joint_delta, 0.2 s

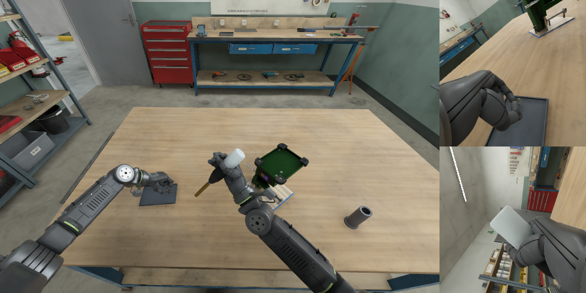R joints 8 23 -41 115 62 13 80, 461 14 316, 16 77 61, 98 -7 -16, 0, tips 15 43 98, 17 45 104, 4 35 100, -10 40 102, -24 57 92. L joints 28 40 -35 75 86 -54 -40, 532 223 34, -10 -24 -97, -71 70 -10, 0, tips 16 -33 90, 16 -44 91, 6 -37 54, -8 -36 48, -18 -34 44. Torso joints 756. Base. Camera 136 1 671, 72 0 -69, 0 -100 0

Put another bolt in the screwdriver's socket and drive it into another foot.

R530498431453485579543500t507525482i499472483m500500499r501499500l500500500 L463519517544517508593500t500496498i500503498m500500500r500500500l500500500 B500500500
